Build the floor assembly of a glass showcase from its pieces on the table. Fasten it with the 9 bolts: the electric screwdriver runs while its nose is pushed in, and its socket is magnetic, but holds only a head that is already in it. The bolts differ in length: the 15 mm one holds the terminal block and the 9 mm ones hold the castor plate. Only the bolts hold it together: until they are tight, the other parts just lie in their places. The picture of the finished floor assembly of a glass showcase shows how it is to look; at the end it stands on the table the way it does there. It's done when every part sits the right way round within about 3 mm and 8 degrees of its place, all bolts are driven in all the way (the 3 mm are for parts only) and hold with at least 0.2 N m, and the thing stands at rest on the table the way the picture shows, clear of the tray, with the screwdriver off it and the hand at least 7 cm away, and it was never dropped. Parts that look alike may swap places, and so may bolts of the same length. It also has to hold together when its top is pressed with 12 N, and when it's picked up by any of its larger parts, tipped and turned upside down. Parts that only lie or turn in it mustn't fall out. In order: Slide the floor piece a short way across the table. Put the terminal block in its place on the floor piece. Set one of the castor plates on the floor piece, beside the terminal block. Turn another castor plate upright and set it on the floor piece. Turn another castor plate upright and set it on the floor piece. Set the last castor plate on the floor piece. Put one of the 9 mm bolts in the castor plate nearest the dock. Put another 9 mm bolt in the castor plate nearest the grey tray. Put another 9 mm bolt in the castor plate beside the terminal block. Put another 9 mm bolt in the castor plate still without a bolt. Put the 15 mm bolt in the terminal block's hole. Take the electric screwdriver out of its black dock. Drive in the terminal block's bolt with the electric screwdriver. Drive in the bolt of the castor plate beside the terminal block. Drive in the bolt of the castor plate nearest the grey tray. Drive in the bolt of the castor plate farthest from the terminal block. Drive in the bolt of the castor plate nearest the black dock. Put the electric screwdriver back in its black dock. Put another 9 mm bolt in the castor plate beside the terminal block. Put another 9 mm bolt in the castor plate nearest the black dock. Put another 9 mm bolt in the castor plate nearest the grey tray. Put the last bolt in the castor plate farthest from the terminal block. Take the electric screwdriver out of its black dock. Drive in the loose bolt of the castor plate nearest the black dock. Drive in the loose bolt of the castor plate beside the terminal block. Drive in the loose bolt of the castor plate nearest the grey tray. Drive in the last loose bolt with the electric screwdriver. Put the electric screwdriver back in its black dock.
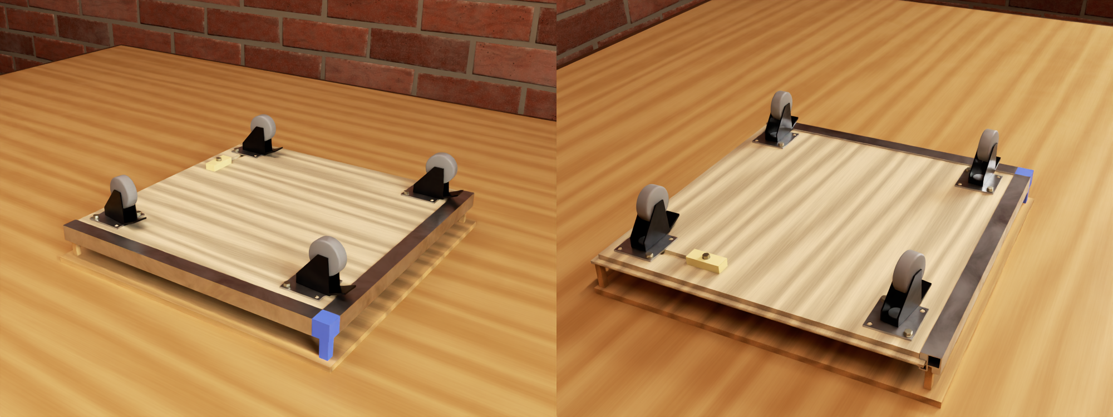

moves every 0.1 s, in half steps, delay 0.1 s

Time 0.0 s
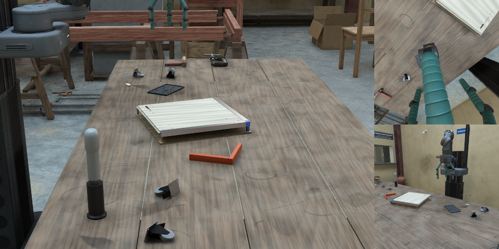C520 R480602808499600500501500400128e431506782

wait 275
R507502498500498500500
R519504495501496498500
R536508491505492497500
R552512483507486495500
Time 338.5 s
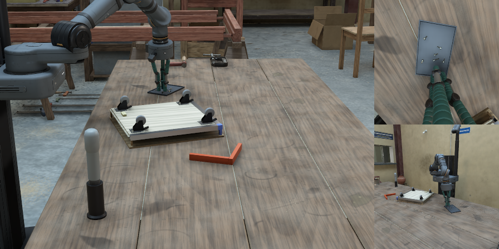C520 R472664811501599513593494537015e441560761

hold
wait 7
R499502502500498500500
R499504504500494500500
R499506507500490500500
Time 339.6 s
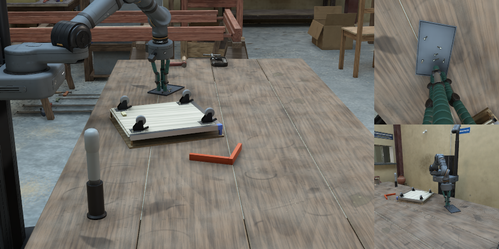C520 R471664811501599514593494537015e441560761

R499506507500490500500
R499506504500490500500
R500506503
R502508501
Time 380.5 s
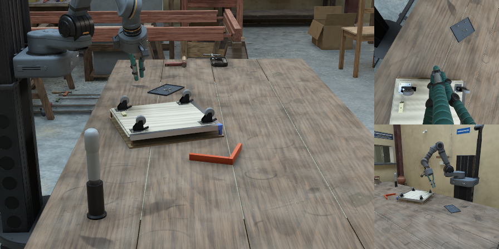C520 R454635752502590544523457587013e419527743

R549504589482440475500
R546504589482440478500
R546502589482440480500
R549504589482438480500
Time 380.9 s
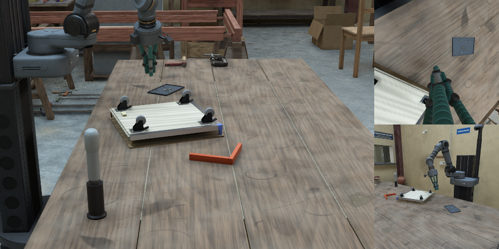C520 R464636772500595531473470592013e423525761

R550506587483436483500
R550508587483436486500
R552508589483438486500
R552508589483438489500
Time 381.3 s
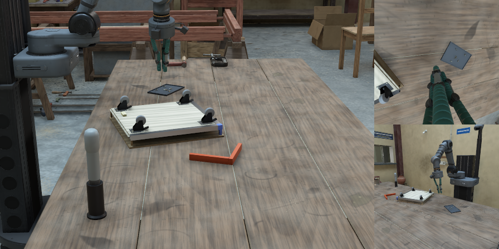C520 R475638792499598518429487570013e429527776

R544508585482438493500
R531512576483444496500
R515516564486452499495
R499522548489462501500
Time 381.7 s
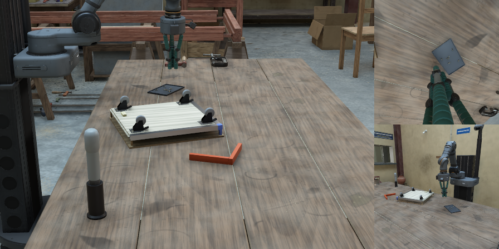C520 R483641810498600504405497532013e437531793

R486534533490474502500
R479548516490486502500
R478556505493494502500
R484560497
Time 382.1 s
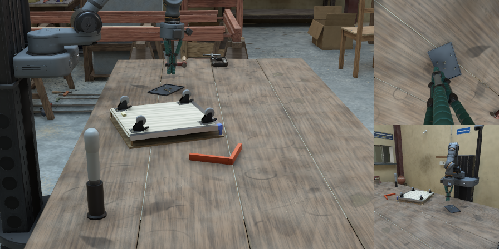C520 R480649816495600495401496515007e442536803

R491560495
R497550495
R497536497
R498520499
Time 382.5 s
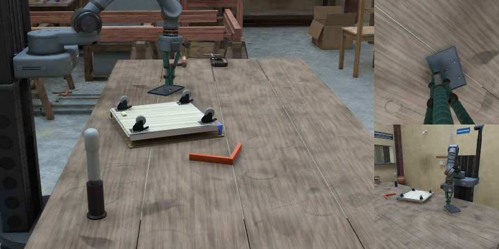C520 R478661815495600494401496515007e447541806

R498510499
hold
R500500500
hold
hold
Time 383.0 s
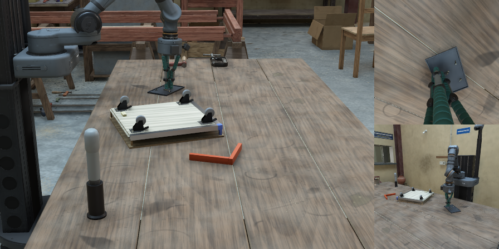C520 R478663815495600495401496515007e448542806

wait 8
R500502500500502500500
R500506503500508500500
R500508503500512500500
R499506502
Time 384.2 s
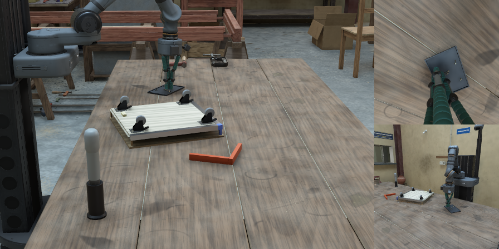C520 R478664815495600495402496519007e449543806

R499504502
R499504502
R500506500
R500506500
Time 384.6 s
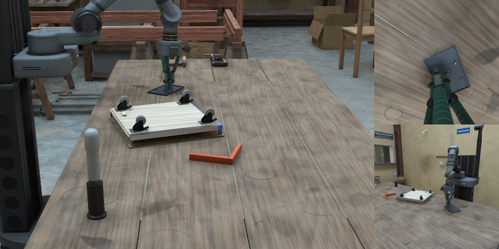C520 R478665815495600495402496521007e449543807

R500506500
R500504500
R500500500
hold
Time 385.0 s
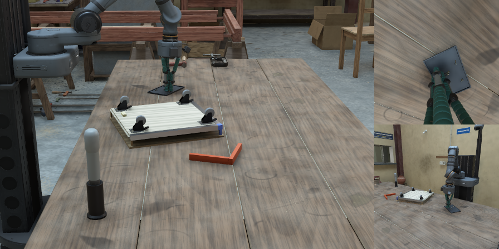C520 R478666815495600495402496521007e450544807

hold
hold
hold
hold
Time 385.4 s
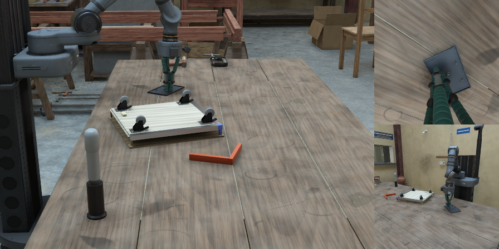C520 R478666815495600495402496521007e450544807

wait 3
R502502501500496500500
R502502501500488500500
R501502498500478500500
R501502498500470500500
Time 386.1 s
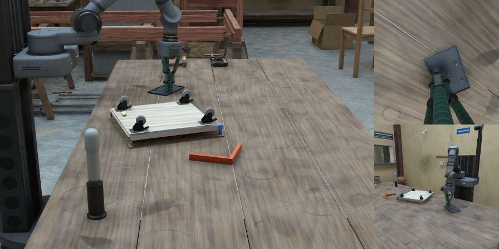C520 R478666816495600495402496517007e450544807

R501502498500466500500
R500502500500468500500
R497502500499476502500
R493502502499486502500
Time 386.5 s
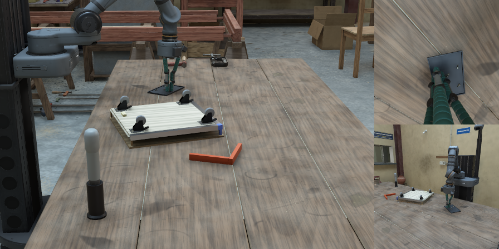C520 R478666815497600494400496494007e449544807

R492502504500494500500
R491502505
R491502505
R492500504
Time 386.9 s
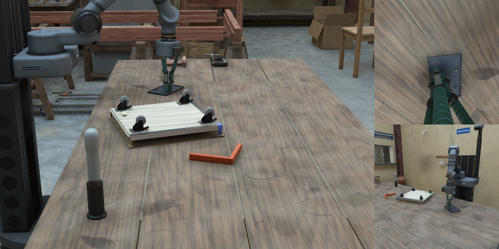C520 R477666816497600493401496487007e449543808

hold
R499502502
hold
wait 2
R500500500
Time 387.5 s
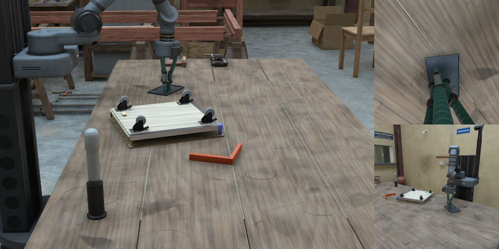C520 R475666816497600493401496487007e448543808

R500498500
R498494499503500500500
R498490496506500499500
R499490494507500498508
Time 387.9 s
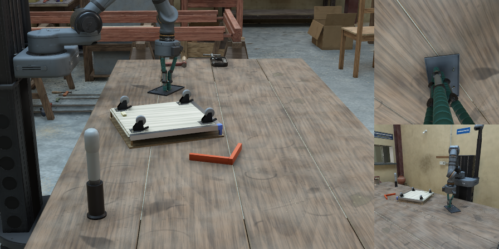C520 R475666816497600494401496487007e448542808

R500494497508500496500
R498498499507500498500
R498500499
hold
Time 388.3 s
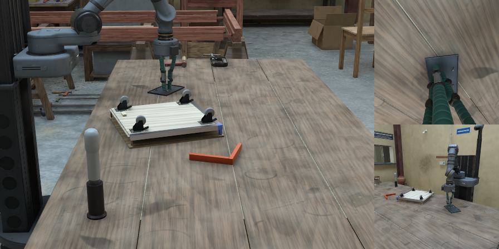C520 R475664816499600499401499487015e446540804

hold
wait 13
R500502500500502500500
R500504500
R502506501500504500500
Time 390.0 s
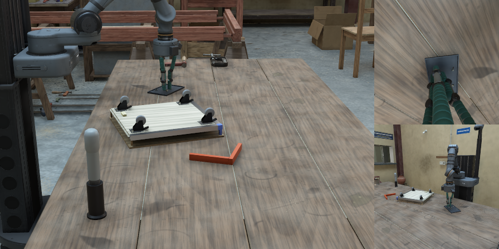C520 R475664815499600500401499488015e447540804

R502506501500504500500
R500506500
R499506502500502500500
R499508502
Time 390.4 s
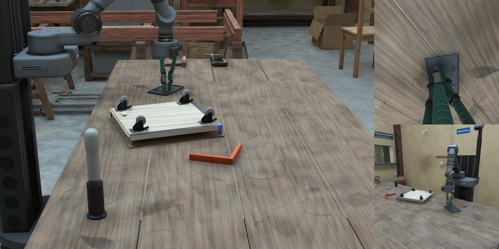C520 R475666816499600500401499490015e447541805

R500506500
R501506498
R501506498
R500506500
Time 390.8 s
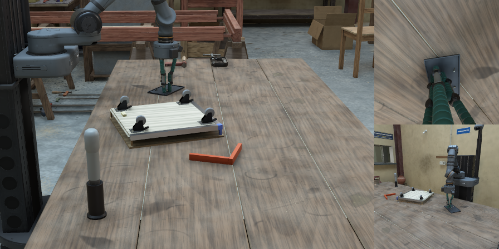C520 R475667816499600500400499490015e448542805

R500508500
R500500500
hold
hold
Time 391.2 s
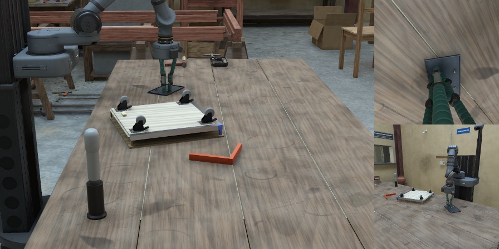C520 R475667816499600500400499491015e448542805

hold
hold
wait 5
R500500500500500500496
hold
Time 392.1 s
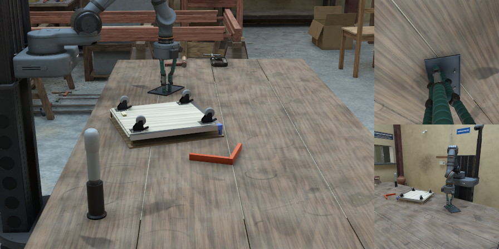C520 R475667816499600500400499490015e449542805

R500500500500500500494
hold
hold
R500500500500500500497
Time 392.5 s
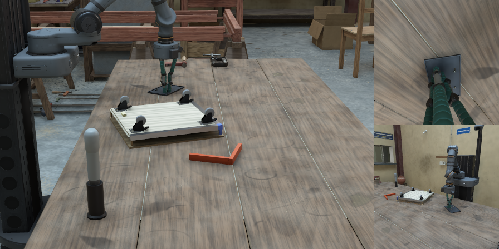C520 R475667816499600500400499490010e449542805

hold
hold
hold
R500498500
R500492500
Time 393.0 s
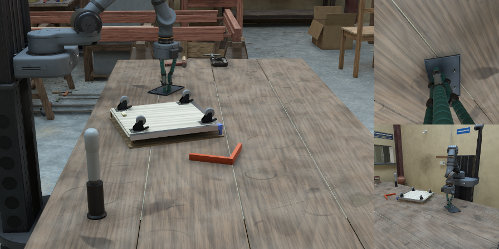C520 R475667816499600500400499490009e449542805

R500486500
R500480500
R499470502
R497458500
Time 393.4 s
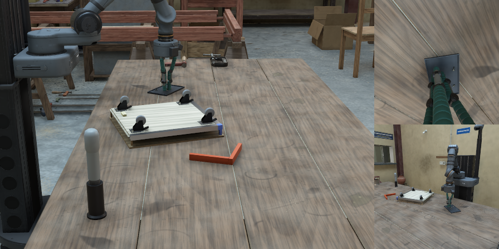C520 R475664816499600500400499490009e447540804

R500446500
R500436500
R500430500
R500428500
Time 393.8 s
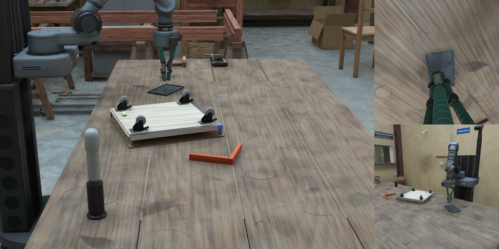C520 R475655816499600500400499490009e440534802

R500434500
R500446500
R499470502
hold
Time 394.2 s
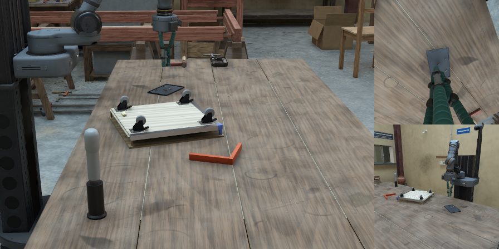C520 R475638816499600500400499490009e431529798

R502502501
hold
hold
hold
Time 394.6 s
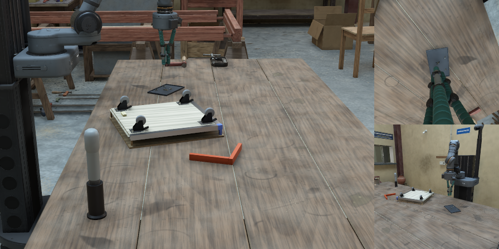C520 R475637816499600500400499490009e431529798

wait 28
B500498500
B500494500
B500489500
B500483500
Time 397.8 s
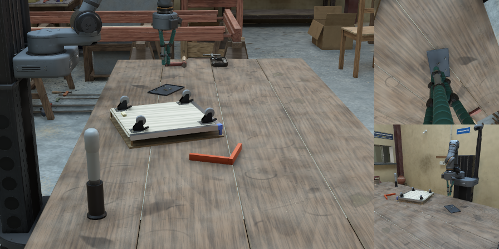C520 R475637815499600500400499490009e431529797

B499477500
B499472500
B500468499
B500463499
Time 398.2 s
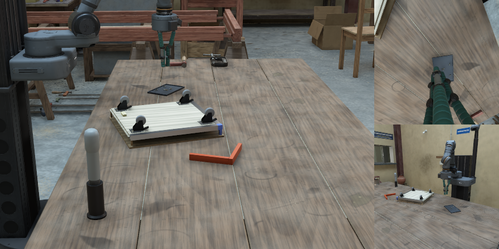C520 R475637804499600500400499490009e431529788

B500459500
B500454500
B499450499
B499446499
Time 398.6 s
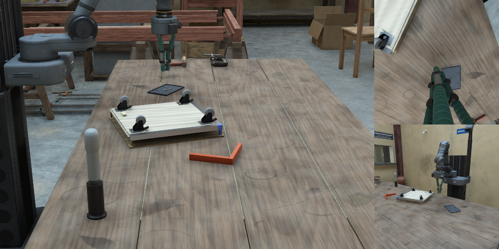C520 R475637784499600500400499490009e432529770

B500443499
B500439500
B500437500
B499434499
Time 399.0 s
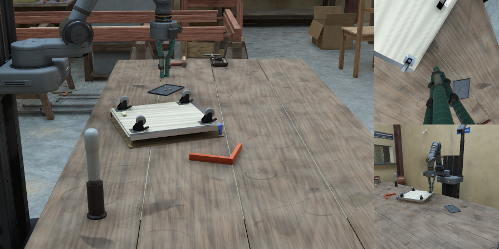C520 R476637758499600500400499491009e432529744

B499432499
B500430499
B500429499
B500428499
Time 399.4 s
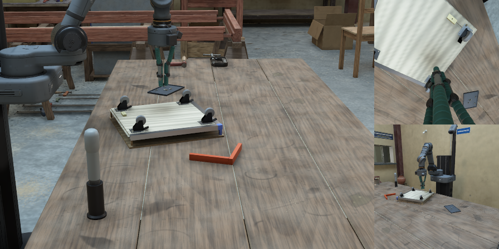C520 R477637727499600500400499491009e433529714

B500428500
B500427500
B500427499
B500428499
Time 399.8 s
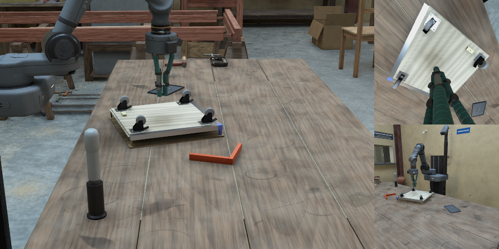C520 R477637695499600500400499491009e433529681

B500429499
B500431499
B500433499
B500435499
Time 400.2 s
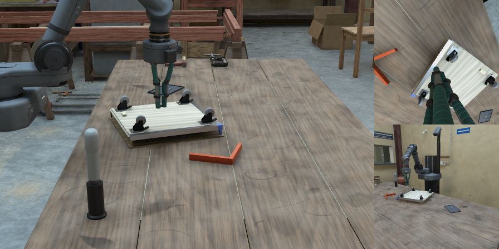C520 R478637663499600500400499491009e434529649

B500437500
B500440500
B500443499
B500447499
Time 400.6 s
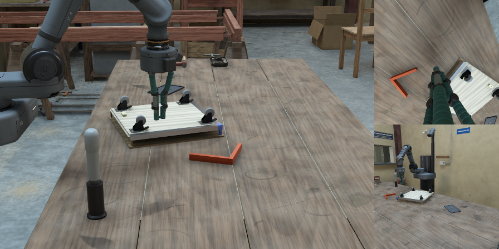C520 R478637635499600500400499492009e435529621

B500451500
B501454500
B501459499
B500464499
